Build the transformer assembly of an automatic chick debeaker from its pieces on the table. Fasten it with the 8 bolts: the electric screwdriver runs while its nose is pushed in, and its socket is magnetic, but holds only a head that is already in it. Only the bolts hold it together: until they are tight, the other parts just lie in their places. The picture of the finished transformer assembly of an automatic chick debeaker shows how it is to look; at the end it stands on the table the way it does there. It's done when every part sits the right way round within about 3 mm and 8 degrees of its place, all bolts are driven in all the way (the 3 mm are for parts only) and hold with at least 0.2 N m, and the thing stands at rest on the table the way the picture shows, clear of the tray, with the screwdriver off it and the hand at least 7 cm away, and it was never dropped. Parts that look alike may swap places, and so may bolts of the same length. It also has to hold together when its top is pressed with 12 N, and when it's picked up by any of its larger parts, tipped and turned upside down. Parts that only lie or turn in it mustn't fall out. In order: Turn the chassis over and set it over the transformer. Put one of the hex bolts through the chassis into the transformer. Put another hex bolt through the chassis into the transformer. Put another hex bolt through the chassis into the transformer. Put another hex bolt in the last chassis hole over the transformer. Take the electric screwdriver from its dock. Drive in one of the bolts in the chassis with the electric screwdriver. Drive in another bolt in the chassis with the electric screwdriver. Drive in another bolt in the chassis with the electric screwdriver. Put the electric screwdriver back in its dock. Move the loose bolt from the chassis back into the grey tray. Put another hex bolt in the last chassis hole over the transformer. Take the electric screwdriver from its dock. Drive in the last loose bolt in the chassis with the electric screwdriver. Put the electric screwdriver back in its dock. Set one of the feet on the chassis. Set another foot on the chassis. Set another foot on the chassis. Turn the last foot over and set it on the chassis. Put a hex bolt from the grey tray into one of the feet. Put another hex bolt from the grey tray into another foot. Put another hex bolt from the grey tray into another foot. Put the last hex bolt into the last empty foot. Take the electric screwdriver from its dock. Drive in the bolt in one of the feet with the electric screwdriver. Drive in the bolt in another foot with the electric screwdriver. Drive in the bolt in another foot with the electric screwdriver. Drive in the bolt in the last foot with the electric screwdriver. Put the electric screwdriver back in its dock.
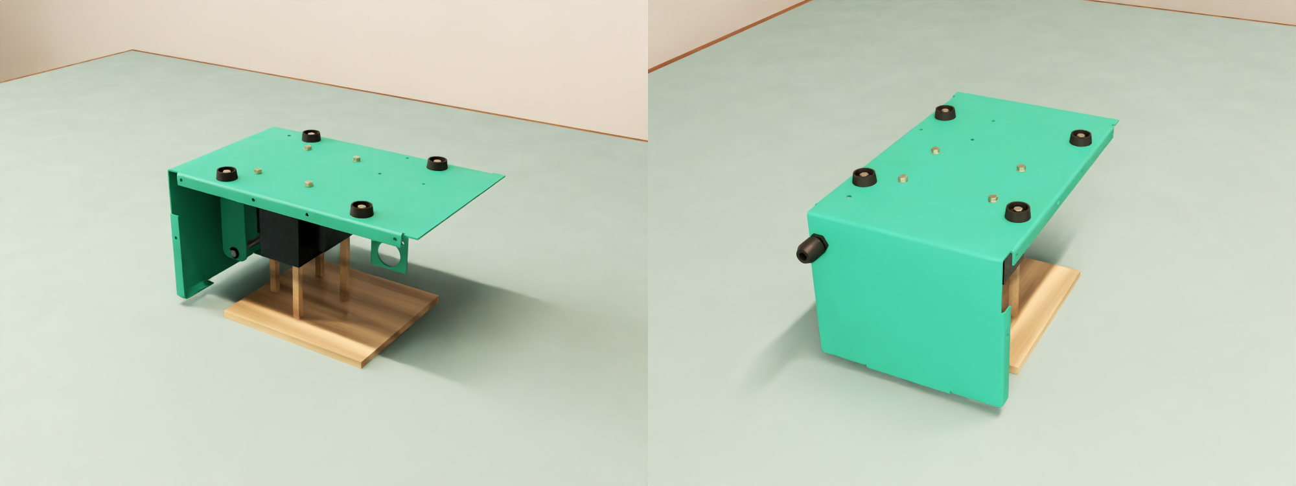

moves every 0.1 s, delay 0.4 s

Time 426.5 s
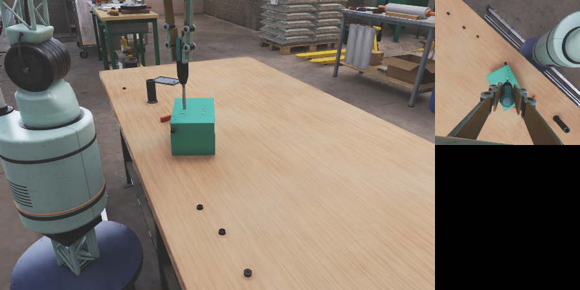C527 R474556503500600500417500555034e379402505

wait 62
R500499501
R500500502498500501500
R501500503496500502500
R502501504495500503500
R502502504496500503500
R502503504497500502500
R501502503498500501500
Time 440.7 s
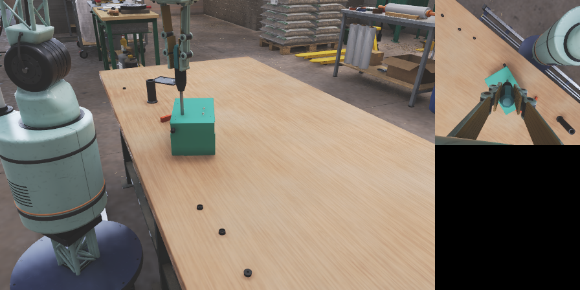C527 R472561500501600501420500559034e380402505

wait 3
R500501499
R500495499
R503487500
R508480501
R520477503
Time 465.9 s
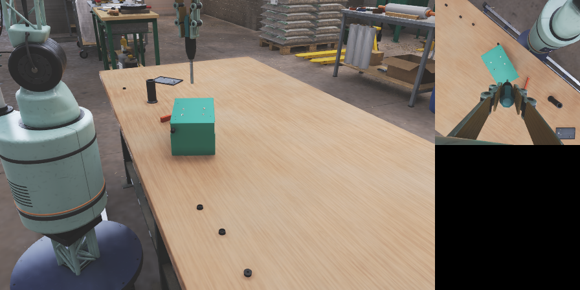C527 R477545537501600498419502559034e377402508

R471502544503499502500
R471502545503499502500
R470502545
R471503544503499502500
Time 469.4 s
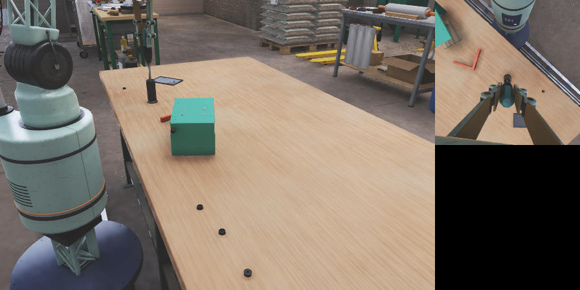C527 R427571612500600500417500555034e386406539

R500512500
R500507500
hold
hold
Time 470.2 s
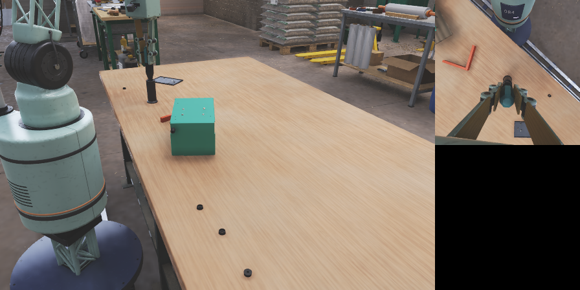C527 R427585612500600500417500555034e391408547

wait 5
R500500500
R500501500
R500502500
R500503500
R500503500
R500503500
R500503500
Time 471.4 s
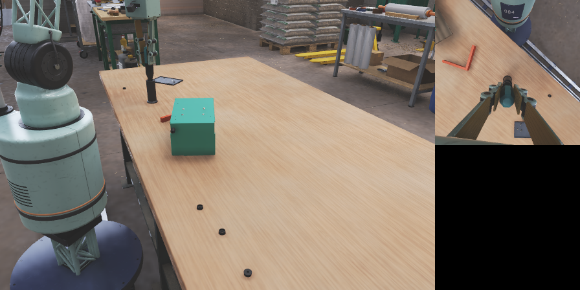C527 R427586612500600500417500555034e391409548

R500503500
R500501500
R500500500
R500501500
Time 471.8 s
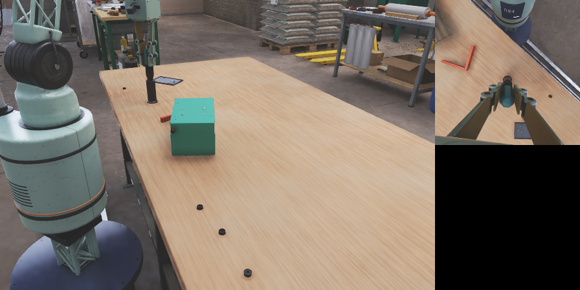C527 R427588612500600500417500555034e392409549

hold
R500501500
R500502500
R500502500
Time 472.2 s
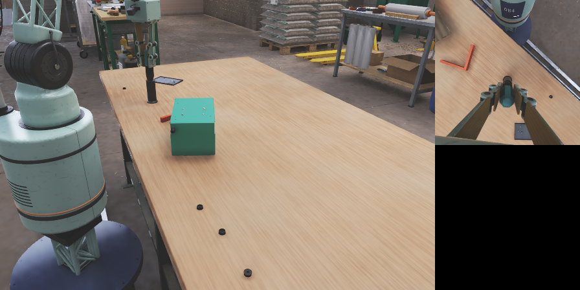C527 R427589612500600500417500555034e392409550

R500499500
hold
hold
hold
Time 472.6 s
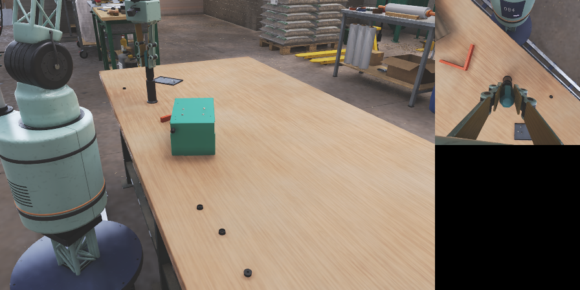C527 R427589612500600500417500555034e393410550

hold
R500500500500500500516
hold
hold
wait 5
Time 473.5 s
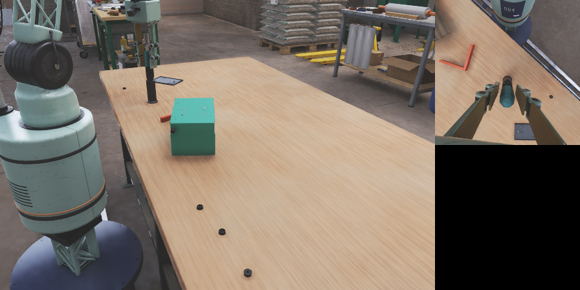C527 R427589612500600500417500555050e393410550

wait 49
R500498500
R500491500
R500485500
R500480500
R500479500
R500478499
R500478500
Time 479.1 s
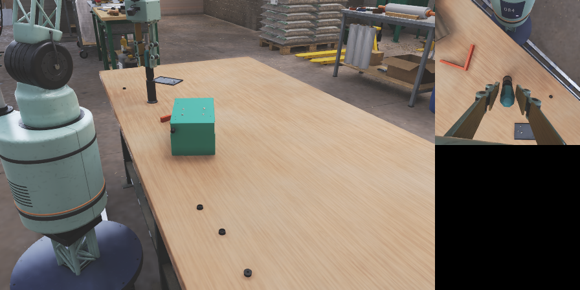C527 R427588612500600500417500555050e392409549

R500478500
R500477499
R503477496
R506479492
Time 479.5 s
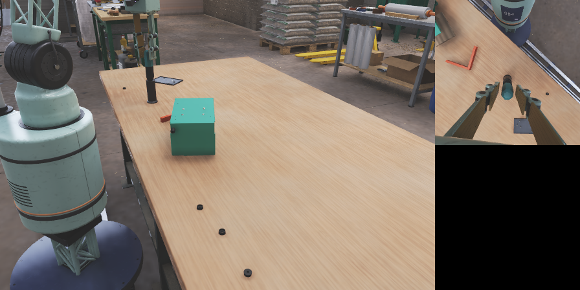C527 R427579612500600500417500555050e388407542

R509483486
R514487479500498500500
R519490470500493500500
R523495463499489500497
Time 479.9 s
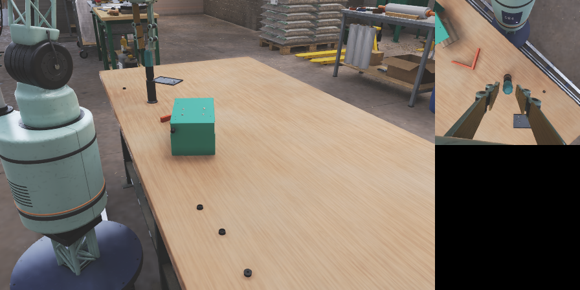C527 R427569611500600500417500555050e384405535

R526500460499485499500
R526504459498482499494
R526505459498481499500
R526507460498481498496
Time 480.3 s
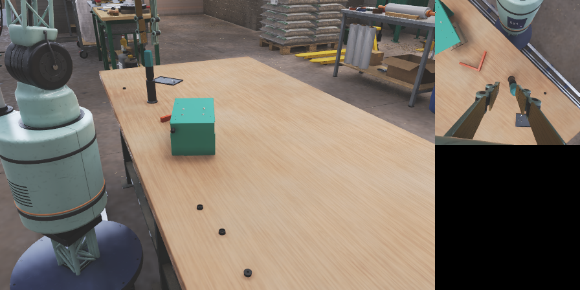C527 R433563603500600502414499552050e382403526

R525509460498481498500
R525510459498481497495
R525512460497481497500
R525511460497480497495
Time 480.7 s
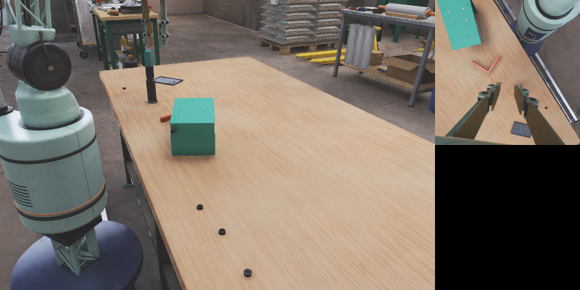C527 R443564586498600503404497529042e382402520

R526512461497480498500
R525512459497481498495
R525512460497481498500
R525512460497481498496
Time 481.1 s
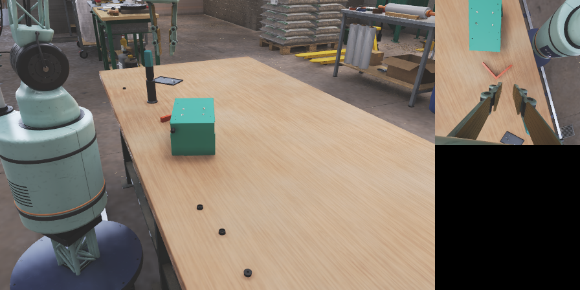C527 R454567570498600503400498502034e384403517

R525512460497481498500
R525513460497481498496
R525513460497481498500
R525514461497481498500
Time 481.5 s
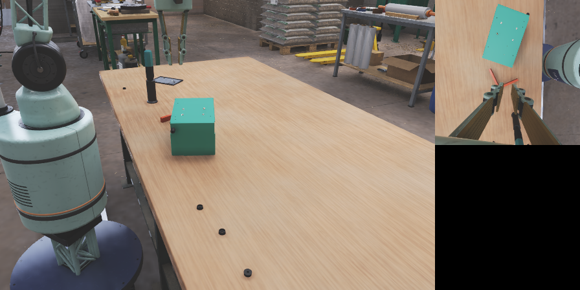C527 R464572554498600503403499474024e391403516

R525515461497481498500
R525518462497481498500
R523521463497482498500
R521523467497485498500
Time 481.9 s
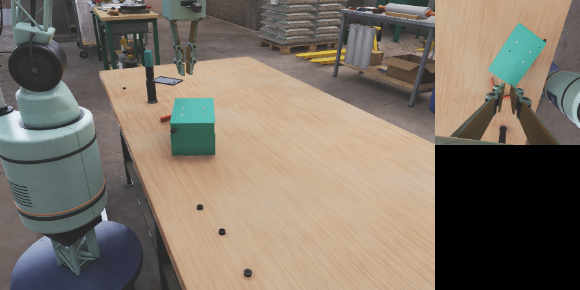C527 R476578535498600503416500446017e403405513

R516524475497491498500
R511523484498496499500
R505520492
R502515497
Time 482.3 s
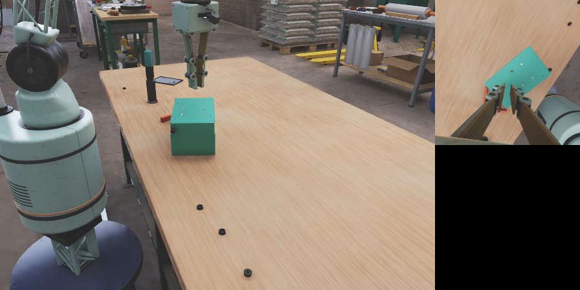C527 R486585520498600503433501426017e416409510

R499507500498500498500
hold
hold
hold
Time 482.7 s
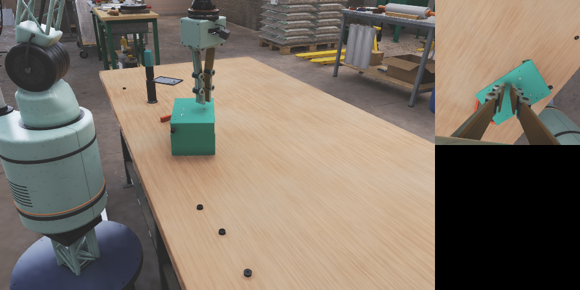C527 R490594514498600502437501422017e426412509

hold
hold
hold
hold
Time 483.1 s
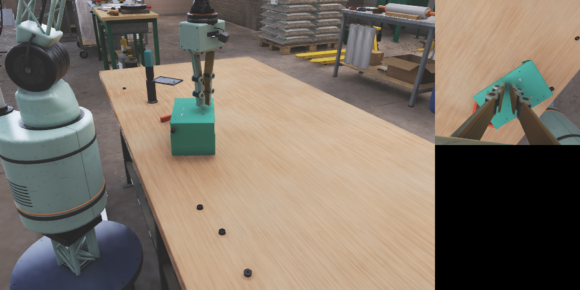C527 R490595514500600501437501422017e425412509

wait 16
R500500500500500500496
R500501500500499500500
R500503500500498500500
R500505500
R500505500
R500505500
R500504500
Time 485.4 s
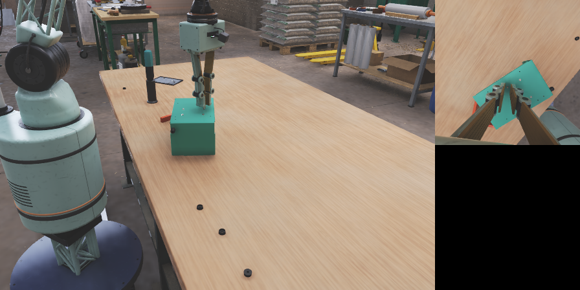C527 R490595514500600501438500422012e425412509

R500504500
R500503500
hold
R500502500
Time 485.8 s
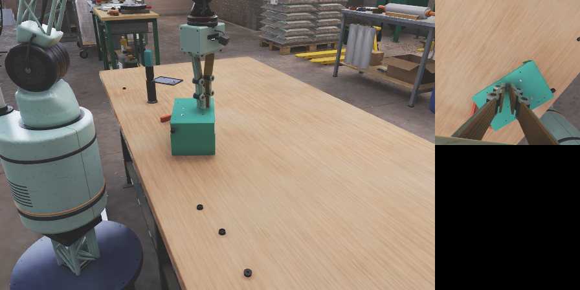C527 R490598514500600501439500421013e428413509

R500502500
R500500500
hold
hold
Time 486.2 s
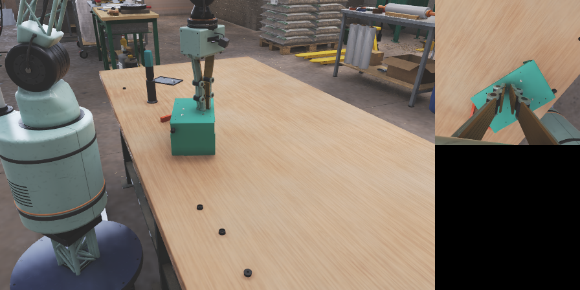C527 R490599514500600501439500421013e429413509

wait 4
R500501500
hold
R500500500
hold
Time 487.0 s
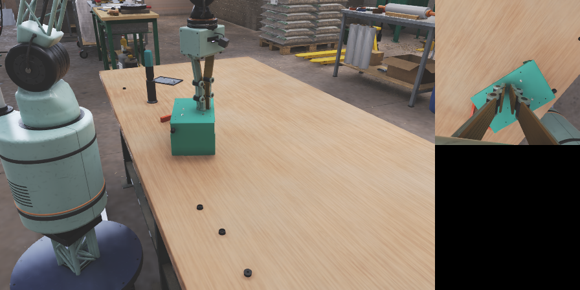C527 R490599514500600501439500421013e429413509

hold
hold
hold
R500500500500500500494
hold
R500501500
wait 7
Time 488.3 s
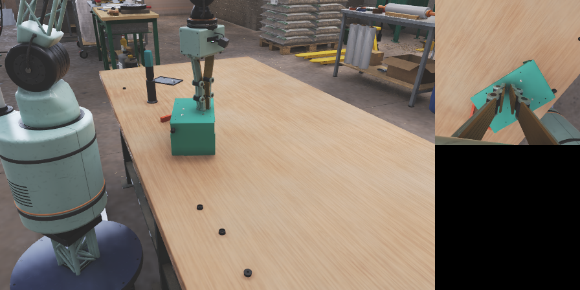C527 R490599514500600501439500421013e429413509

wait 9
R500500500
hold
R501499500
hold
hold
R500499499
hold
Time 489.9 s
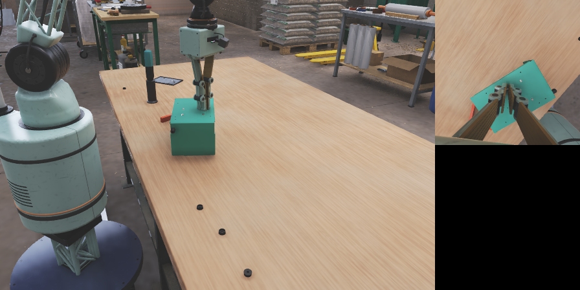C527 R490599514500600501439500421006e429413509

R501498499
hold
R501498500
R501499499
R501498499
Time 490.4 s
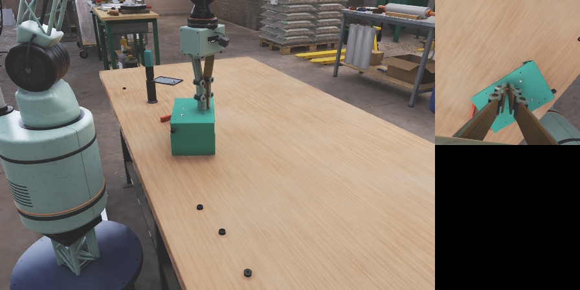C527 R490598513500600501439500421006e428413509

R501498499
R501497499
hold
hold
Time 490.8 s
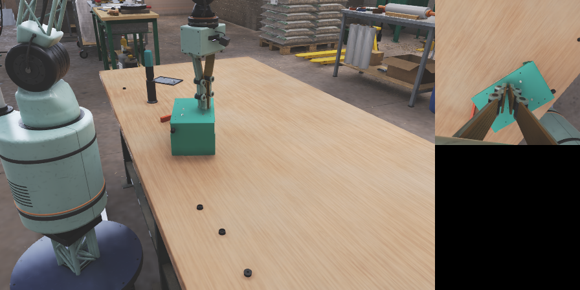C527 R491598513500600501439500421006e428413509

hold
hold
hold
hold
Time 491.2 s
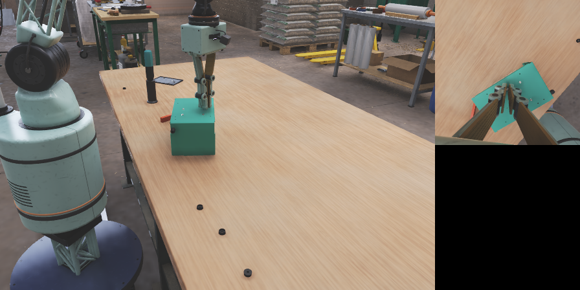C527 R491597513500600501439500421006e427413509

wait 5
R500494501
R499487503
R495483514
R491484528
R487489541
R484496548501500501500
R482503552
R481505554
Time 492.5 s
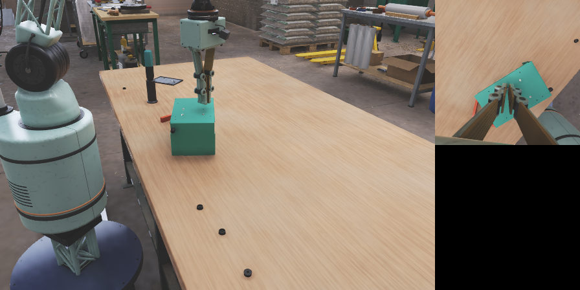C527 R490593515500600501439501421006e423411510

R481507553503500502500
R482509553
R483510553504500502500
R482509554504500502500
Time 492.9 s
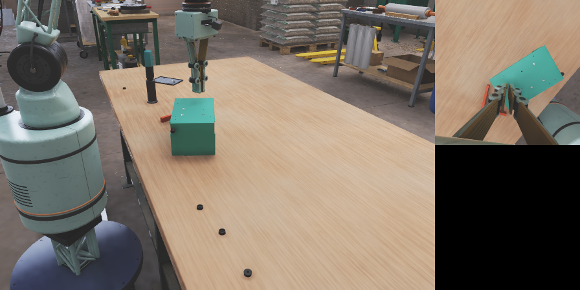C527 R483590536500600499438499421006e417409520

R482509553
R482509553504500502500
R482510553
R482509553504500503500
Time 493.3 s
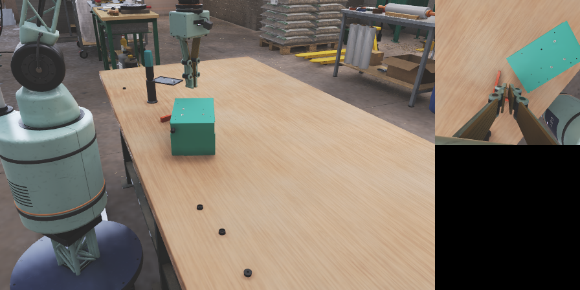C527 R476593556499600499438499421006e417411529

R482509553
R482509553
R482510553504500502500
R482509553
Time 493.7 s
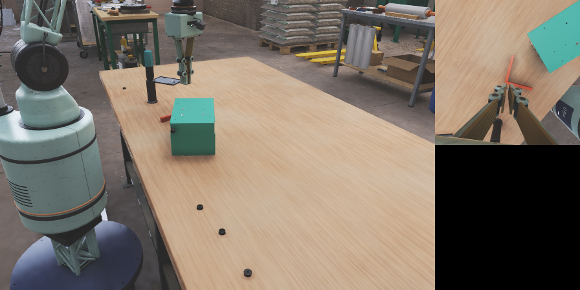C527 R469597577498600500438499421006e418413541

R482509553504500502500
R481509554
R482510553503500502500
R482510553503500503500
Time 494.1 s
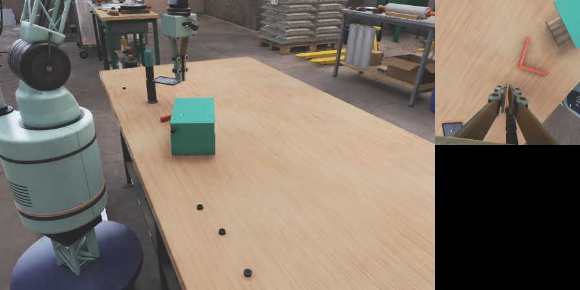C527 R462600599497600501438499421006e418417554

R483509553
R483509554504500502500
R482509554
R482509553503500502500
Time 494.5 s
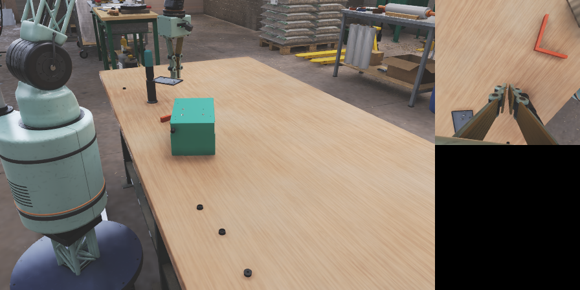C527 R454604621496600502438499421006e416422568

R482510554503500502500
R483510554
R482511553504500502500
R483512552
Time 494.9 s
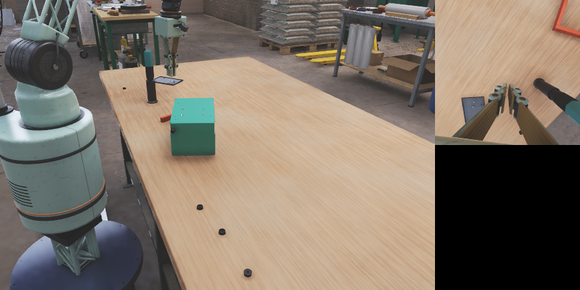C527 R446608645494600503439499421006e414429584

R483516551
R484519549
R487522541
R490524531
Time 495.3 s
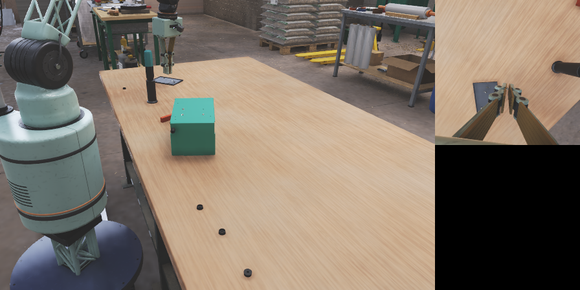C527 R439611665493600504439499421006e412435595

R495522518
R498519508
R500511502
hold
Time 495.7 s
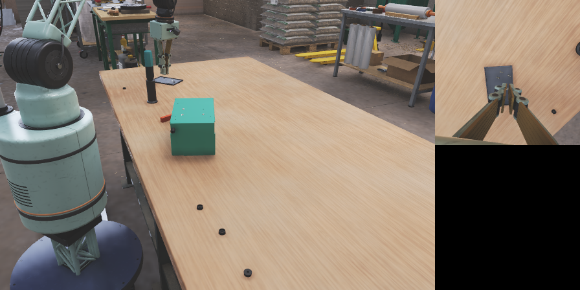C527 R433618684492600504439499421006e410445608

hold
hold
R500501500
R500502500
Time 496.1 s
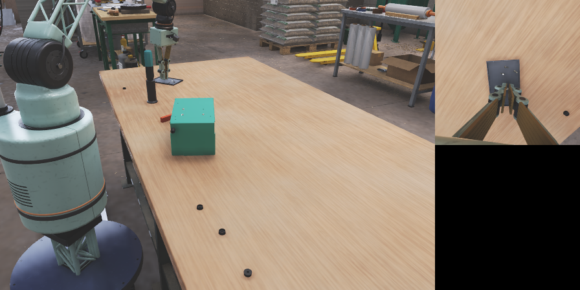C527 R431626689492599506439499421006e410451614

R500504500
R500504500
R500504500
R500503500
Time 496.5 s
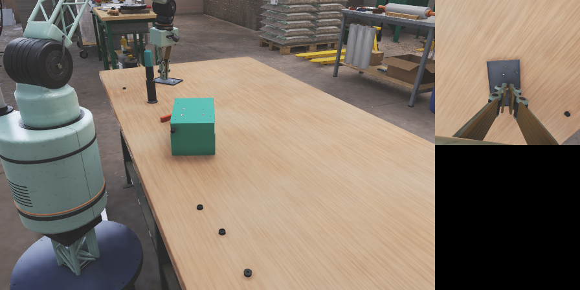C527 R431626689492599507439500421006e411450614

R500500500
hold
hold
hold
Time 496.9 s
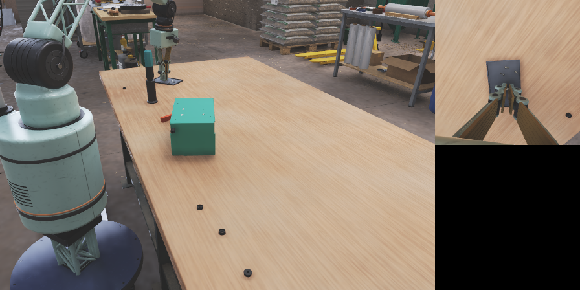C527 R431627689492599507439500421006e411451614

hold
R500500500500500500511
hold
hold
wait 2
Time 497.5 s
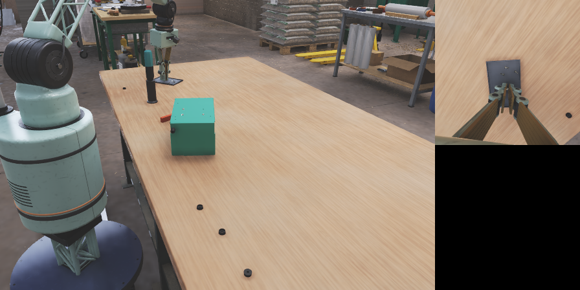C527 R431627689492599507439500421006e411451614

R500497500
R500493500
R500490500
R500490500
R500493500
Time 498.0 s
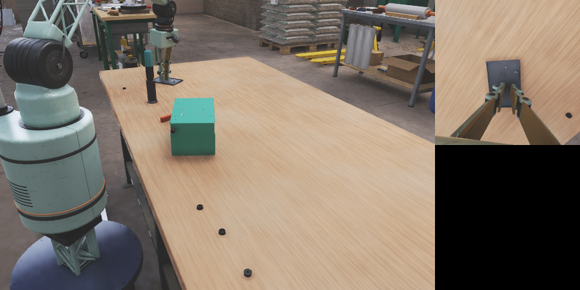C527 R431627689492599507439500421017e411451614

hold
hold
hold
hold
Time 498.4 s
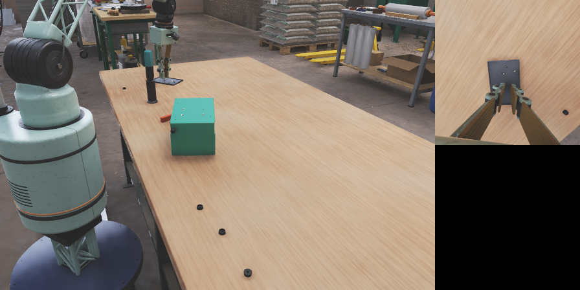C527 R431623689492599507439500421018e410449612

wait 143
R500494501
R500488502
R500487508498500498500
R501493516496499495500
R501500518492499491500
